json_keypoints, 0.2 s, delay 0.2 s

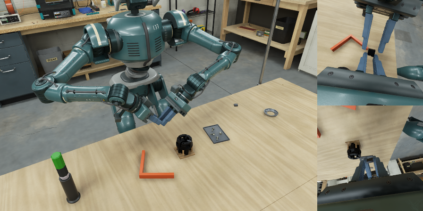R 440 -114 155, -1 64 -77, -100 0 1, 32. L 441 -86 135, 0 -77 -64, -100 0 0, 18. Base. Camera 1119 -418 721, -75 35 -56, 46 89 -5
{"right": {"points": [441.0, -190.8, 247.5, 466.2, -113.7, 155.3, 414.4, -113.8, 155.6]}, "left": {"points": [441.2, 6.8, 211.6, 421.9, -85.7, 135.2, 459.7, -85.8, 135.1]}, "base": [0.0, 0.0, 0.000]}

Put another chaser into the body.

{"right": {"points": [440.7, -186.1, 241.9, 466.5, -110.2, 148.9, 414.8, -109.8, 149.3]}, "left": {"points": [441.5, 7.2, 211.3, 426.7, -85.4, 135.0, 455.5, -85.4, 134.9]}}
